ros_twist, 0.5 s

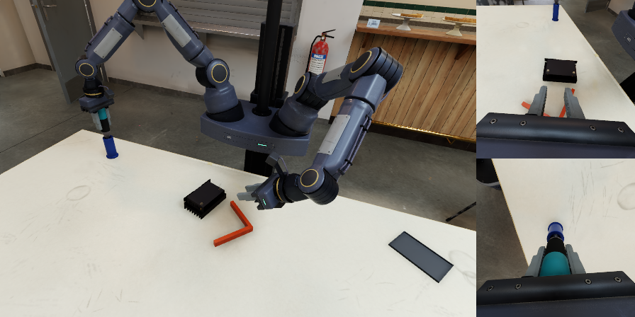R 332 -551 909, 0 2 -100, 99 -10 0, 33. L 507 95 925, -24 -78 -58, -95 30 0, 30. Base. Camera 1037 223 1420, -78 -24 -57, -33 94 6

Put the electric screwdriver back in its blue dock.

right_twist: {linear: {x: -0.002, y: 0.000, z: -0.020}, angular: {x: 0.00, y: 0.00, z: 0.00}}
right_gripper: {position: 0.000}
left_twist: {linear: {x: 0.000, y: 0.000, z: 0.000}, angular: {x: 0.00, y: 0.00, z: 0.00}}
left_gripper: {position: 0.030}
cmd_vel: {linear: {x: 0.000, y: 0.000}, angular: {z: 0.000}}
